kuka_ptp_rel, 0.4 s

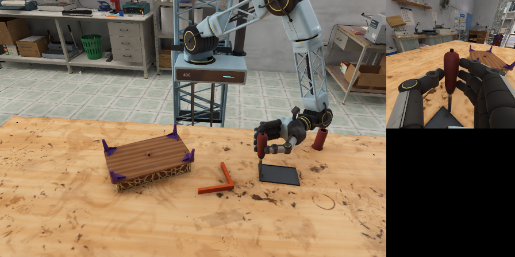R joints -41 56 11 105 -79 96 -105, 622 261 152, 58 -81 -13, -81 -58 -3, 29, tips 0 -26 175, 30 26 178, 0 26 178, -30 24 177. Torso joints 483. Camera 1359 60 702, -83 -6 -56, -8 100 2

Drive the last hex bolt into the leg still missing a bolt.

PTP_REL {A1 0.69, A2 0.23, A3 0.32, A4 -3.73, A5 10.06, A6 2.58, A7 8.98}
GRIP(14.5)
